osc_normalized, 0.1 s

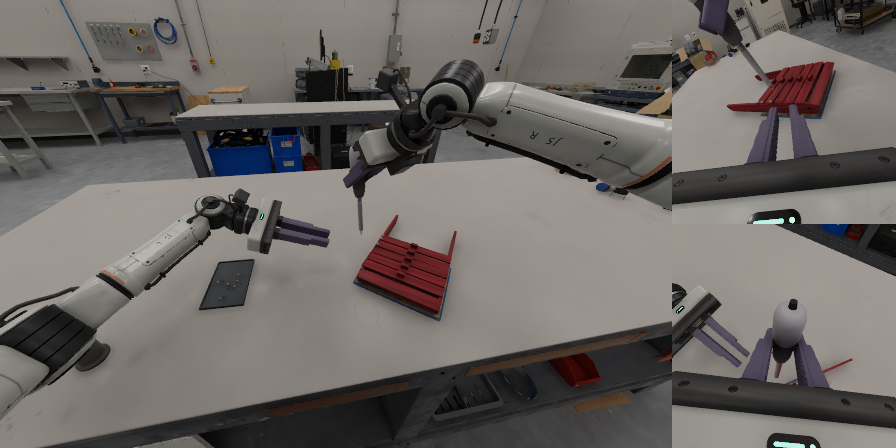R 637 -25 236, 60 40 -70, 55 -83 0, 30. L 589 48 102, 7 -95 -31, -97 0 -23, 17. Base. Camera 158 3 446, 82 3 -57, 4 -100 0

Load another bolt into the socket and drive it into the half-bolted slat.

[0.021, -0.063, -0.017, 0.026, -0.008, 0.197, 0.69, -0.014, -0.067, 0.004, 0.100, -0.163, -0.018, 0.73, 0.000, 0.000, 0.000]
